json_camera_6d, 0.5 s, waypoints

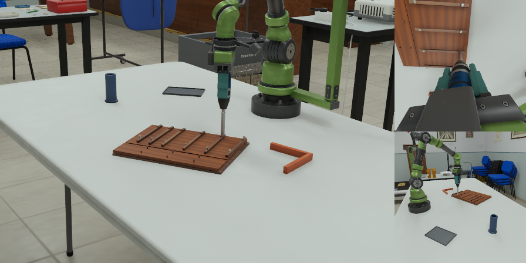R 75 -113 1652, -1 94 33, 16 -33 93, 38. Camera 598, 2 -94 -33
{"arm": {"position": [0.075, -0.113, 1.652], "rotation": [-0.988, -0.064, 0.143, 0.157, -0.327, 0.932], "gripper": 0.038}}

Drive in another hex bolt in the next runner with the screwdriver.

{"arm": {"position": [0.075, -0.109, 1.653], "rotation": [-0.988, -0.063, 0.144, 0.157, -0.323, 0.933], "gripper": 0.000}}
